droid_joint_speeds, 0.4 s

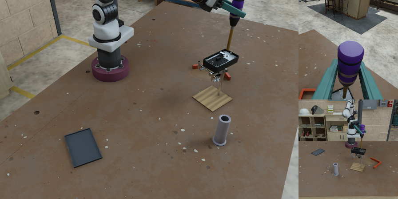R joints 12 9 106 61 54 67, 500 71 376, 67 58 -46, 65 -76 -1, 37. Camera 682 -855 767, -37 66 -66, 87 49 1

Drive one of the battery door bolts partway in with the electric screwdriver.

[0.02, 0.03, 0.03, 0.05, 0.00, -0.09, 0.66]
